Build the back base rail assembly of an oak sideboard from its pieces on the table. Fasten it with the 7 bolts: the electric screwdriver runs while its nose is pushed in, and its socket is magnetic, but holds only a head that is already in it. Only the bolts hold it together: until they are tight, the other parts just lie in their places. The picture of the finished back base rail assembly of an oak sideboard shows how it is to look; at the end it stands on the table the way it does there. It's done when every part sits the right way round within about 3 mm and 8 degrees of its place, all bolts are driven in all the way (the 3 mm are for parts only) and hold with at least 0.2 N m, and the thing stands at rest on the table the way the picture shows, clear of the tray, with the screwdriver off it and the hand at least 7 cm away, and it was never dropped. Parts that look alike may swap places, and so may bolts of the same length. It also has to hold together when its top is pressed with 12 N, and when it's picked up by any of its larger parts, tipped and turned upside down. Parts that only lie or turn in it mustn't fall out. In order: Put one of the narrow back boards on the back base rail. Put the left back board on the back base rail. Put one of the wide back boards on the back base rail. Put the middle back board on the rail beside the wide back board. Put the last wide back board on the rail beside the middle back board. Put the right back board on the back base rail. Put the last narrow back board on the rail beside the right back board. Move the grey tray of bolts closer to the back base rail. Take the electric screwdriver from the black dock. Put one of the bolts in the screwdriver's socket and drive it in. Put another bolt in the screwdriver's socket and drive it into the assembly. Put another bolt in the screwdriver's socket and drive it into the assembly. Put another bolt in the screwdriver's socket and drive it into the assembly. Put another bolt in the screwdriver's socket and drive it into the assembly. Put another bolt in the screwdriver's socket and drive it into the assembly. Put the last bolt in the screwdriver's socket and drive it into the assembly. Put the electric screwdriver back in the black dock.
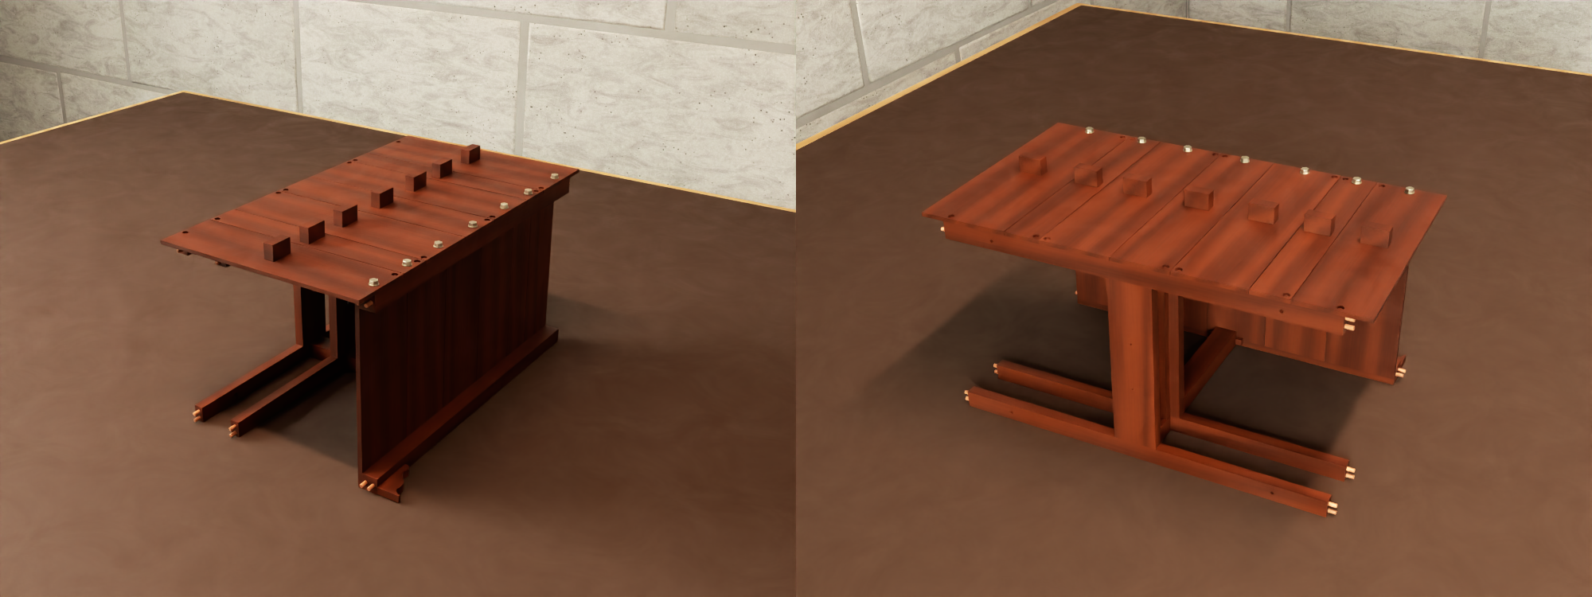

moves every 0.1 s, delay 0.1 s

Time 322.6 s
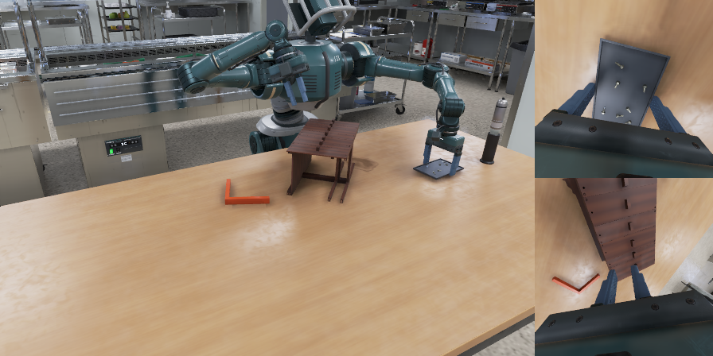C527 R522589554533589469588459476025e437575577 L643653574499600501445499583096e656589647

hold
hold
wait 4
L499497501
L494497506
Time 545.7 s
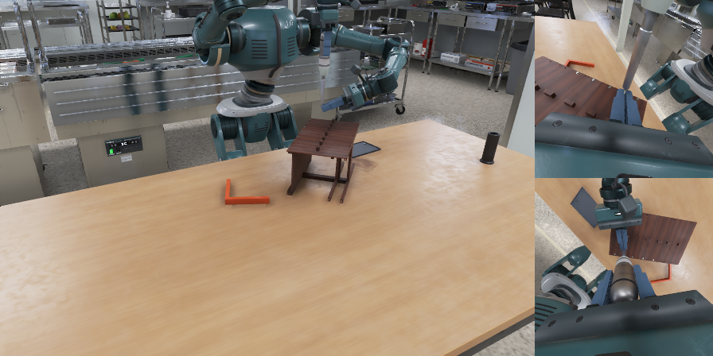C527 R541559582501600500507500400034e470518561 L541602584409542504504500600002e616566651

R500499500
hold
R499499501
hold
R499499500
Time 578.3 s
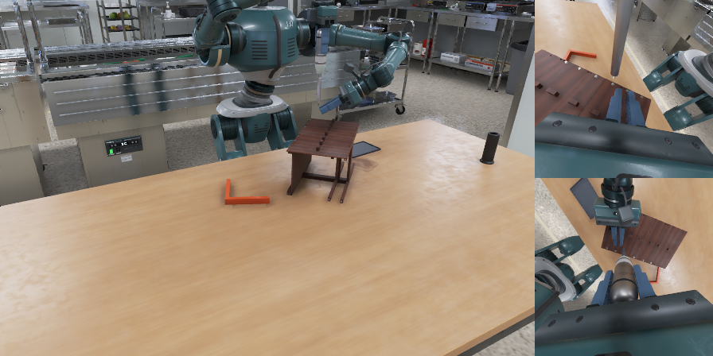C527 R536556574501600500524499403034e466520559 L539604581416555503504500600009e615562648

R473511455e468506490 L481521479499500491500
R474511455e469501494 L488518486499500494500
R475511454 L494515494
R475512456 L498509498
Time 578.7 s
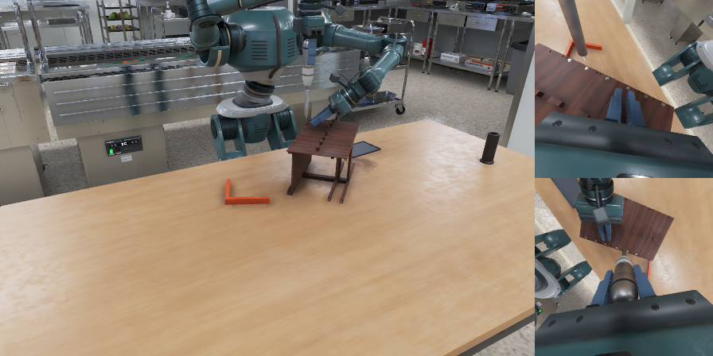C527 R525561555501600500524500403034e453523554 L532612574423564503504500600009e610562637

R475515457 L500506499
R477516460 L500505500
R482516468 L500504500
R489515480
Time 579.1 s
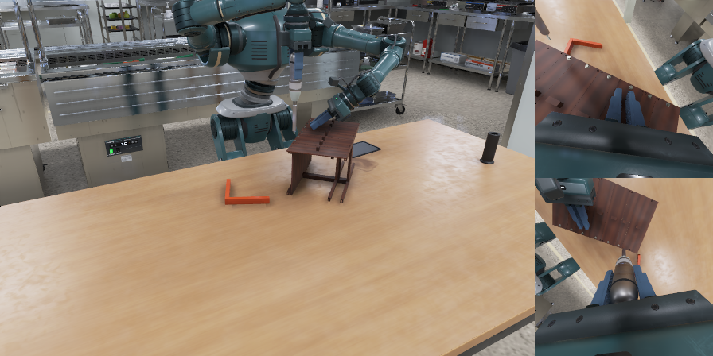C527 R515567537501600500524500403034e443528551 L532614573423564503504500600009e609563636

R495510490
R499504497
hold
hold
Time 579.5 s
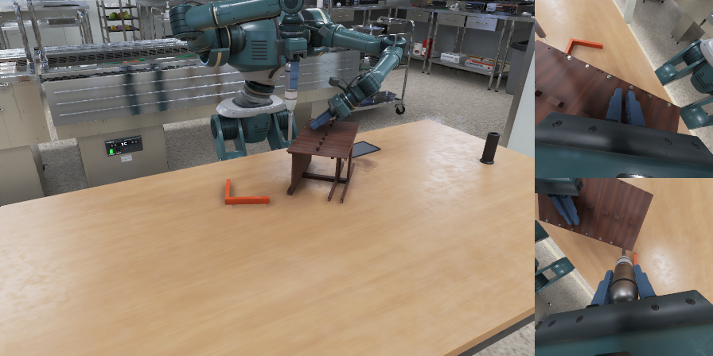C527 R513571533501600500524499403034e441531550 L532614573423563503504500600009e609563636

hold
hold
hold
hold
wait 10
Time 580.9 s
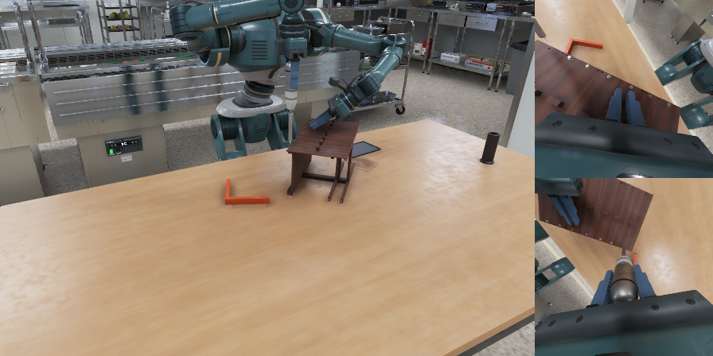C527 R513571533501600500524499403034e441531550 L532614573423563503504500600009e609563636

hold
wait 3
R502502500
R504506500
R504507500
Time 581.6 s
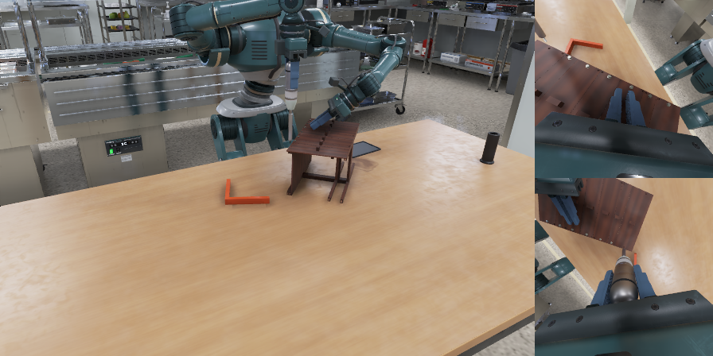C527 R513571533501600500524499403034e441531550 L532614573423563503504500600009e609563636

R502505500
R500503500
R500502500
R500501500
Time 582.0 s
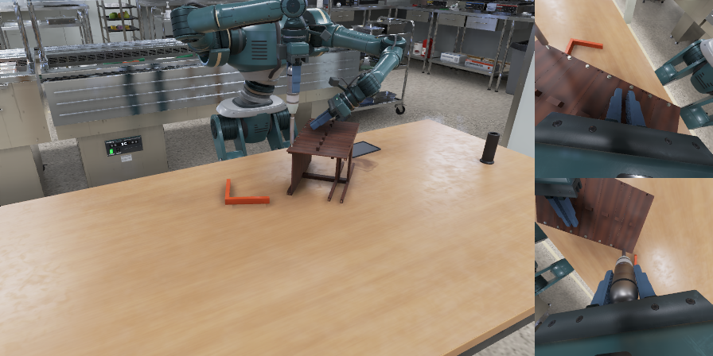C527 R514574533501600500524499403034e442533550 L532614573423563503504500600009e609563636

hold
hold
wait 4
R500501500
R500503500
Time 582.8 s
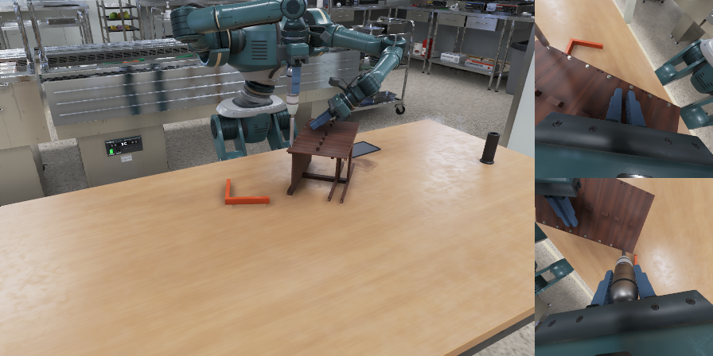C527 R514575533501600500524499403034e442533550 L532614573423563503504500600009e609563636

R500505500
R500506500
R501507500
hold
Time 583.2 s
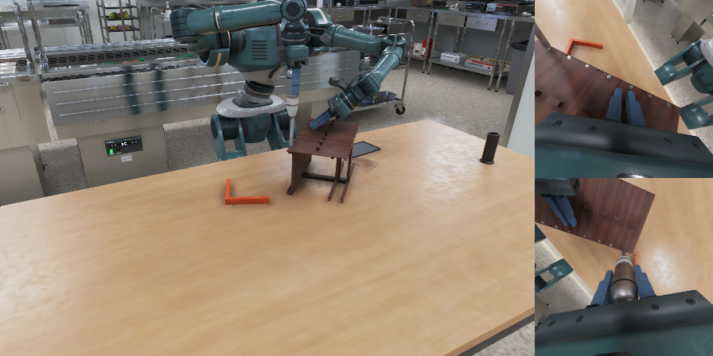C527 R514576533501600499524499403034e441533550 L532614573423564503504500600009e609563636

hold
R500505499
hold
hold
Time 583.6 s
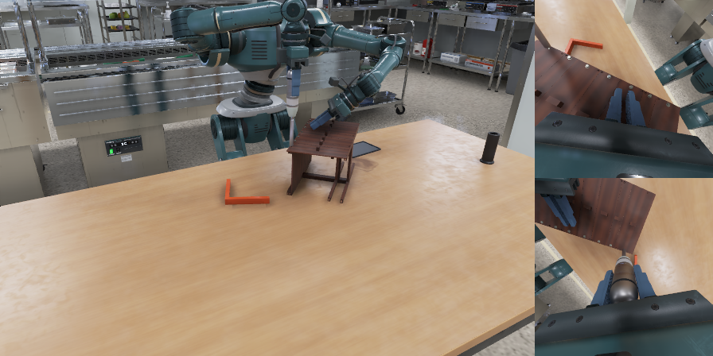C527 R514576533501600499524499403034e442534550 L532614573423564503504500600009e609563636

hold
R501506499
hold
hold
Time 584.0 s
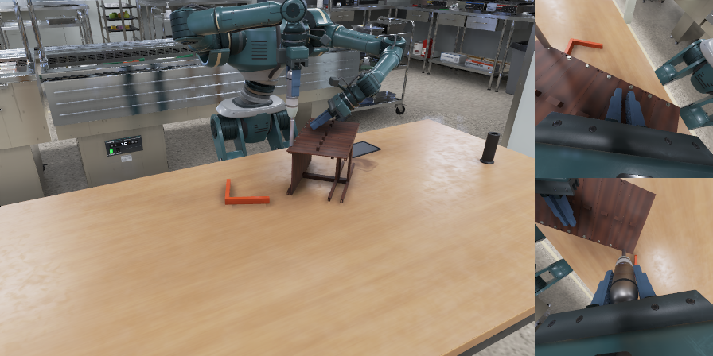C527 R514577533501600499524499403034e442534550 L532614573423564503504500600009e609563636

hold
hold
hold
hold
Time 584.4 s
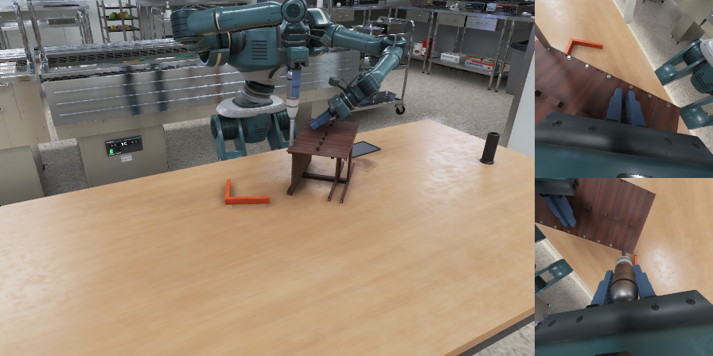C527 R514577533501600499524499403034e442534550 L532614573423564503504500600009e609563636

R500506500
hold
hold
hold
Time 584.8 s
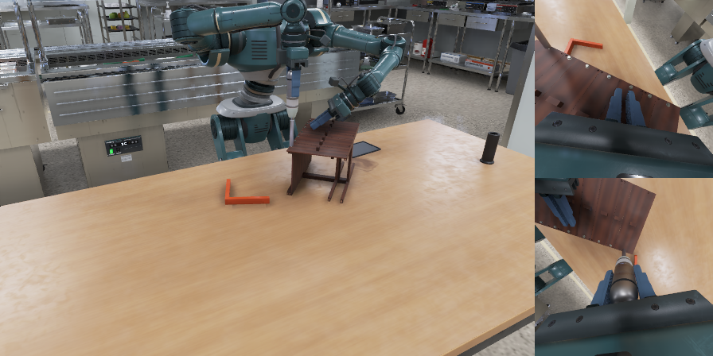C527 R514577534501600499524499403034e441534550 L532614573423564503504500600009e609563636

hold
hold
hold
R501506499
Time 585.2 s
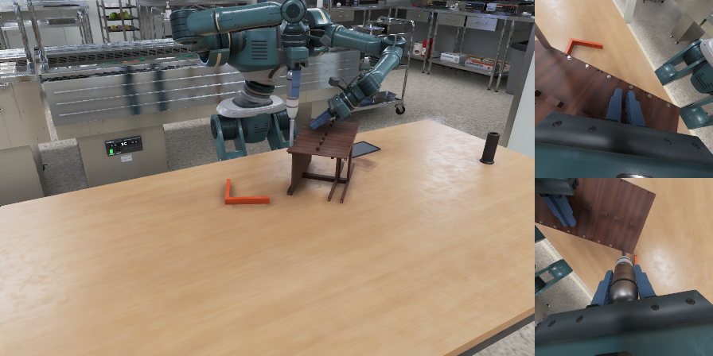C527 R514577534501600499524499403034e441534550 L532614573423564503504500600009e609563636

hold
hold
hold
hold
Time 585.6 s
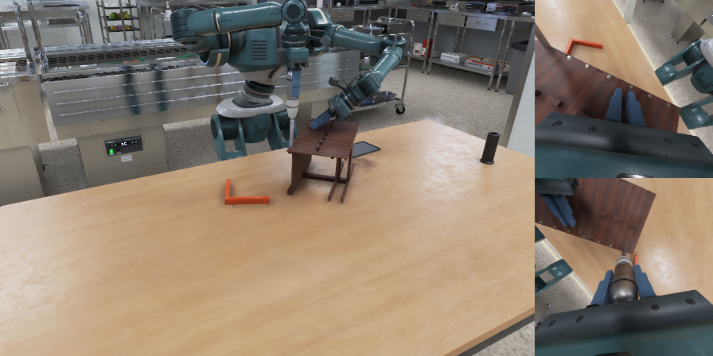C527 R514577533501600499524499403034e442534550 L532614573423564503504500600009e609563636

hold
R500506499
hold
hold
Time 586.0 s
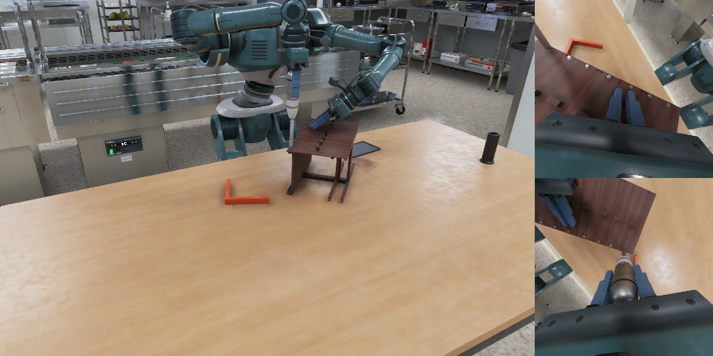C527 R514577533501600499524499403034e442534550 L532614573423564503504500600009e609563636

hold
hold
hold
hold
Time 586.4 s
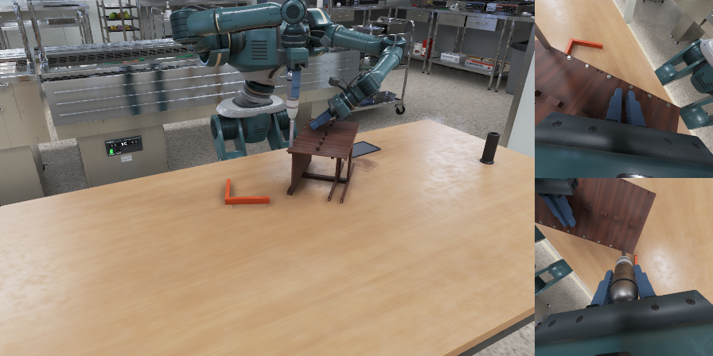C527 R514577533501600499524499403034e441534550 L532614573423564503504500600009e609563636

hold
R500506499
hold
hold
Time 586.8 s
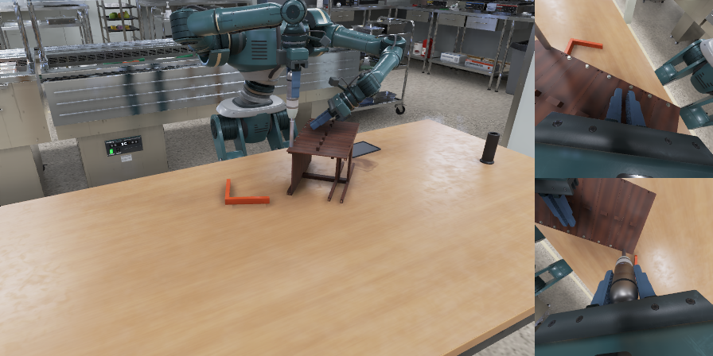C527 R514578533501600499524499403034e441534550 L532614573423564503504500600009e609563636

hold
hold
hold
R501506500
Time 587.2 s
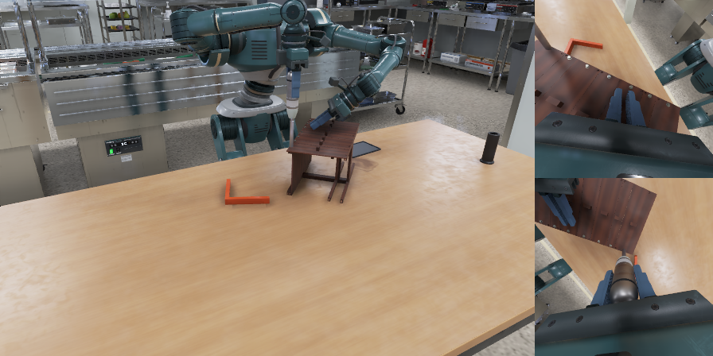C527 R514578533501600499525499403034e441534550 L532614573423564503504500600009e609563636

hold
R500506499500500500500
R500506499
hold
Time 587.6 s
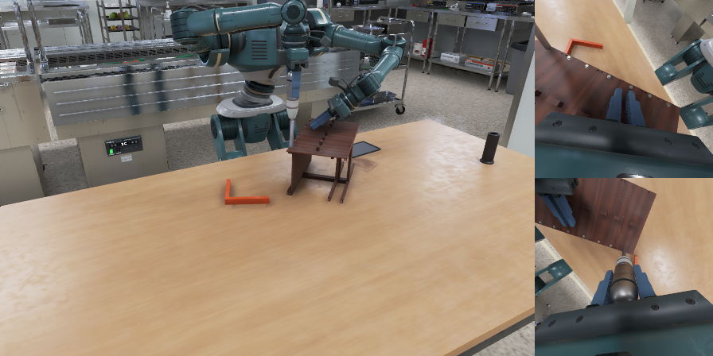C527 R514578533501600499524499403034e441534550 L532614573423564503504500600009e609563636

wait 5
R500504499
R500500499
R500496499
R500493499
R499490499
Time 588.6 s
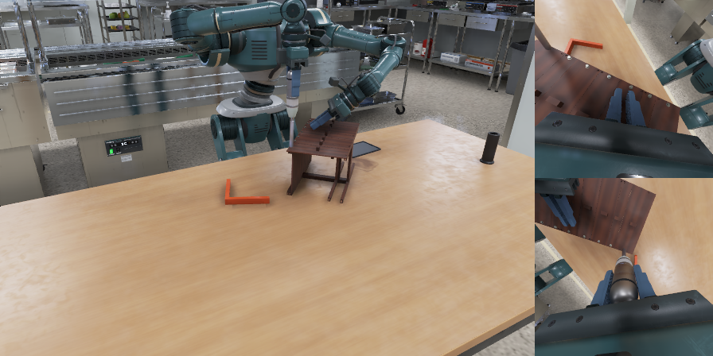C527 R514577533501600499524499403034e441534550 L532614573423563503504500600009e609563636

R496486499
R495489500
R497494500
hold
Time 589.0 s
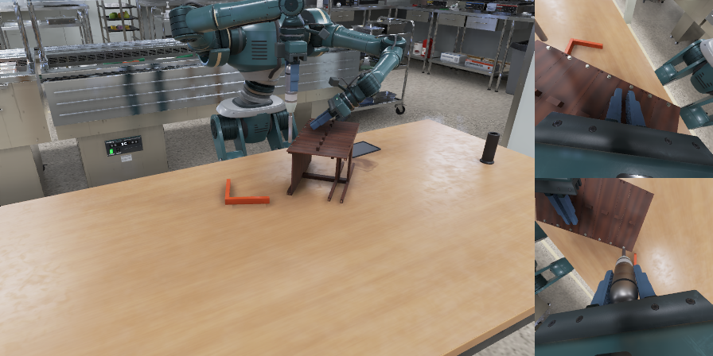C527 R513573533501600499524499403034e441532550 L532614573423564503504500600009e609563636

hold
hold
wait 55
R499497500 L500503501
R496490501499500499500 L500501501
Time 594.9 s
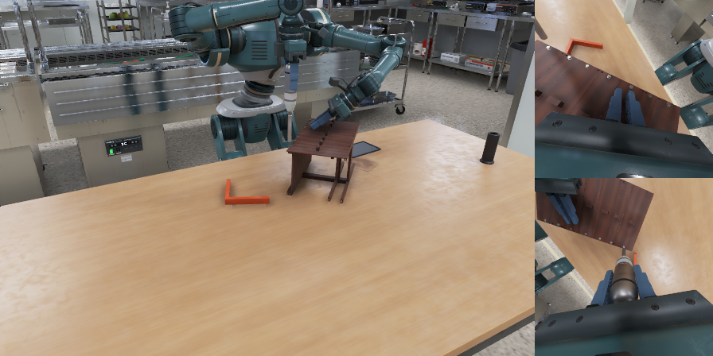C527 R513572533501600499524499403034e441532550 L532614573423563503504500600009e609563636

R491482502497500497500 L500497501
R480476506493500493500 L500490501
R469474509490500490500 L500483501500500499500
R462474511488500488500 L503481503500500498500
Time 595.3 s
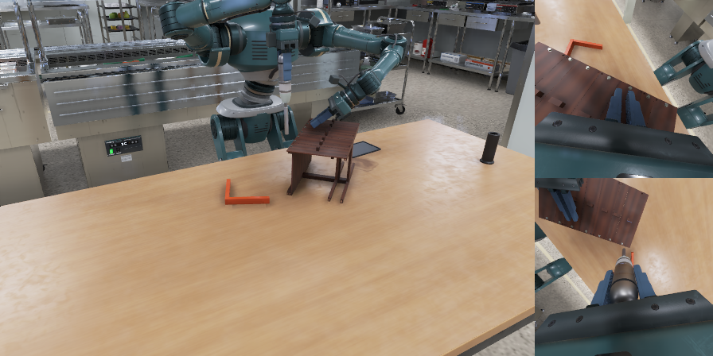C527 R507565535508599492524490403034e434530551 L532612573423564503504500600009e609562636

R459475512488500487500 L509481506500500496500
R459476512487500486500 L521483513500500491500
R459478512487500486500 L532484520499500486500
R460479512487500487500 L540485526499500483500
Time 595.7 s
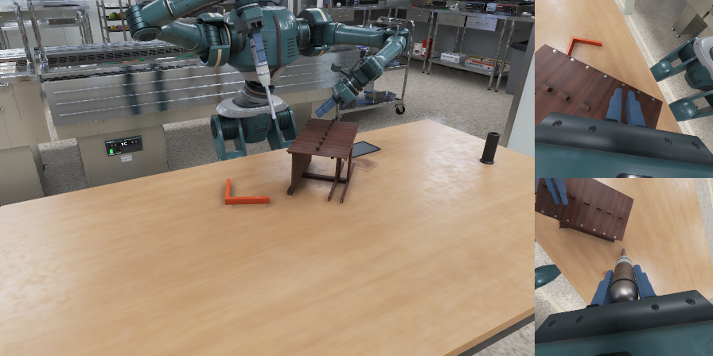C527 R490555539527593474520468407034e409532558 L538604577430571503504500600009e611556640

R464481511489500489500 L542486528499500482500e512470530
R472485508492500492500 L545488528500501481500
R483491505495500495500 L545489527500501481500
R493496502497500497500 L546491528500500480500
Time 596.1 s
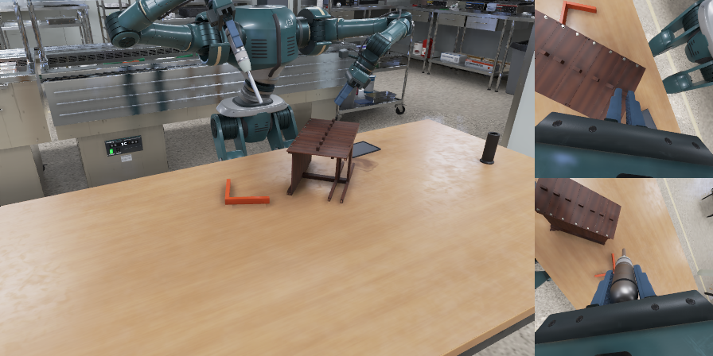C527 R476548543540583461514453413034e390538570 L556598589450587502504500600009e617544652

L547490529499500480500
L547489529499501480500e504487534
L547488529500501481500
L544489527500500482500
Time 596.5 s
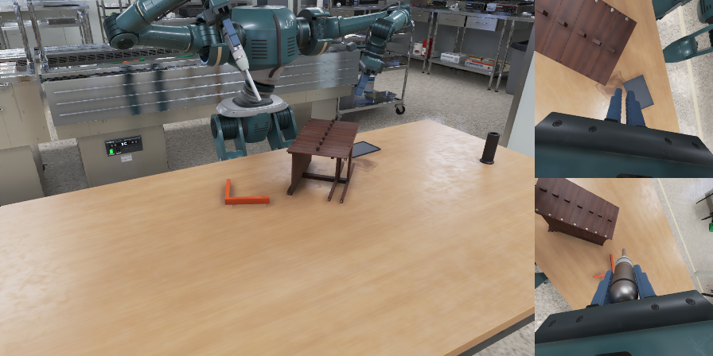C527 R475548544542582460513451414034e387540572 L575594601477597500504501600009e619538667

L539491523500500484500
L530494518501500487500
L520496512501500491500
L509498506
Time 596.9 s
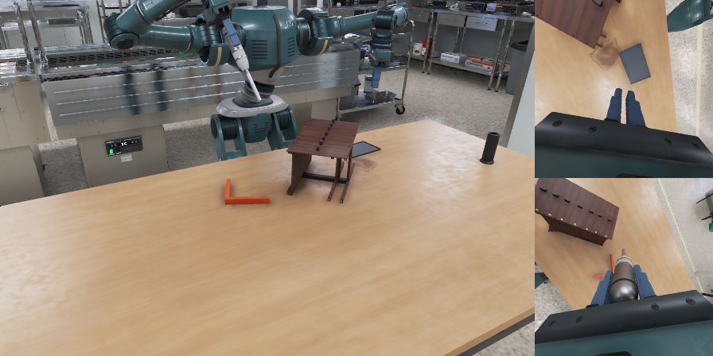C527 R475547544542582460513451414034e388540572 L590590610497600500503500600009e620538678

L503499502
hold
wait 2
R499498500
R499494500e500494501 L500495500e499492500
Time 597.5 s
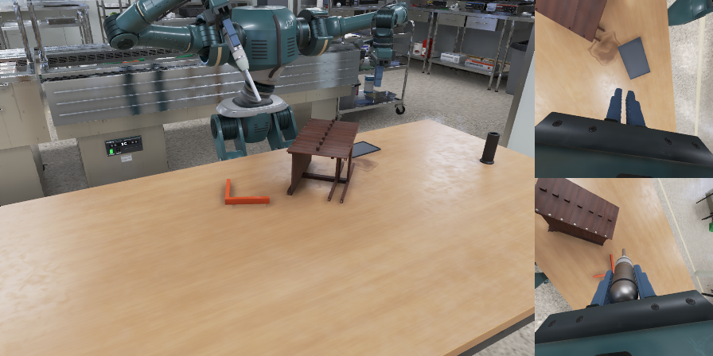C527 R475547544542582460513451414034e388540572 L591590610499600500504500600009e620538680

R500486500e500486501 L500487500e499484500
R500480500e500480500 L499480500e500479500
R500480501e500480500 L500481500e500480500
R500485500 L500486500
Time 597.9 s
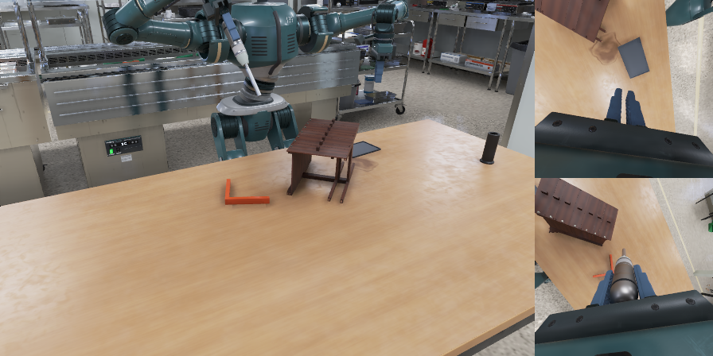C527 R475543543542582460513451414034e388535572 L591585610499600500504500600009e620532680

R500493500 L500494500
R500497500
hold
hold
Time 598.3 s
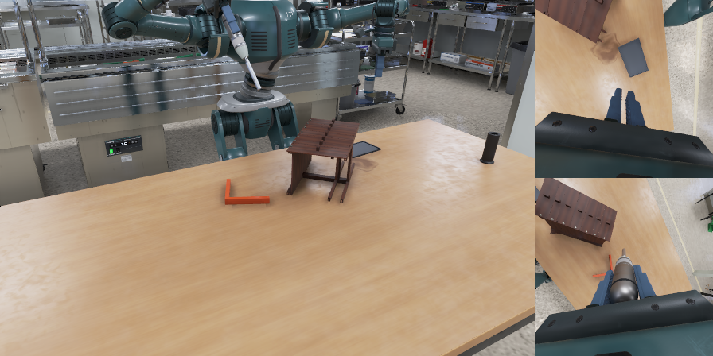C527 R475539543541582460513451414034e388532571 L591581610499600501504500600009e620529679

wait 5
B500501501
B498505506
B495511515
B493517524
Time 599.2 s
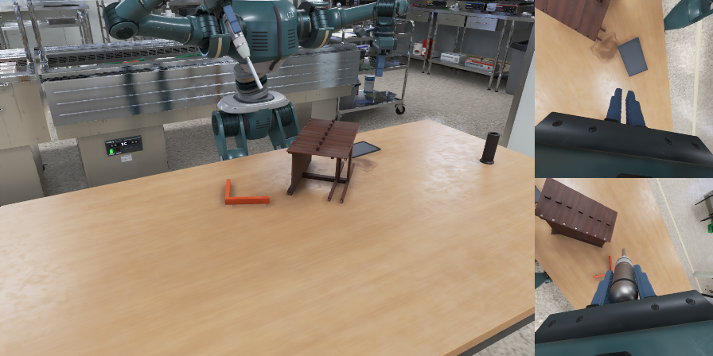C527 R477539544542582460514451414034e389532571 L592581612499600501502499600009e620529681

B490523531
B488528538
B486531543
B485534547
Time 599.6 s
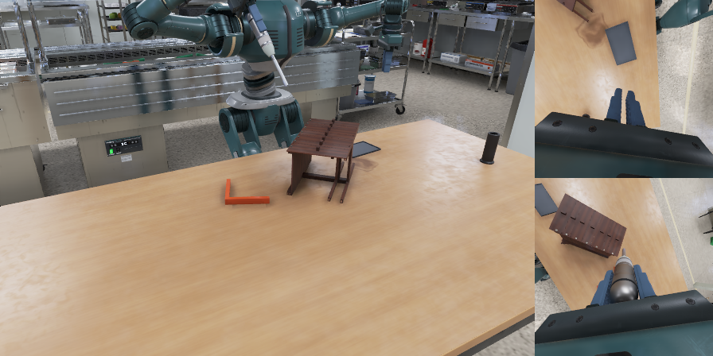C527 R496539552546582465522451416034e403532571 L604581631499600501493499600009e624529700

B484535549
B485535549
B485534547
B486532544
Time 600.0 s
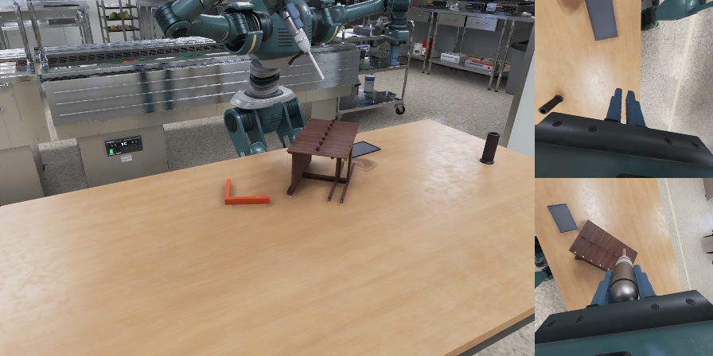C527 R521539568550582471534451420034e427532573 L617581662499600500479500598009e627529732

B488528539
B490524533
B492519526
B494513518
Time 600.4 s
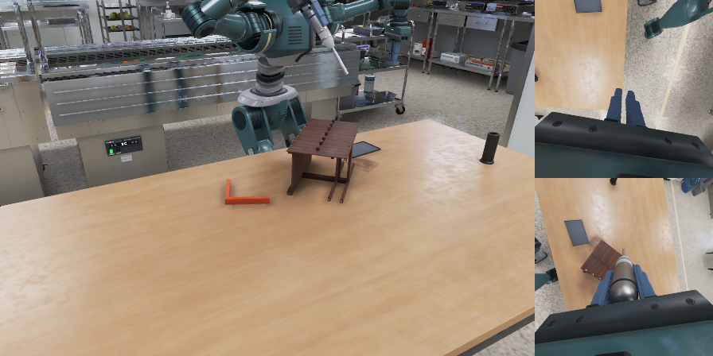C527 R539539582553582477543451424034e446532577 L624581686499600500468500595009e626529758

B497506509
B500503506
B503507511
B506515522
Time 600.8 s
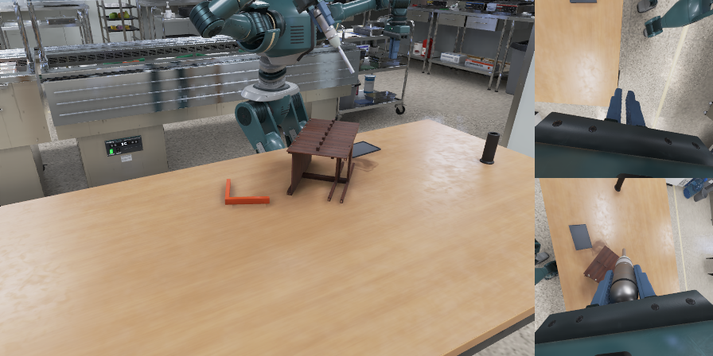C527 R543539585554582479545451425034e451532578 L625581692499600500465500594009e625529766

B508522533
B509527541
B510532548
B511535552
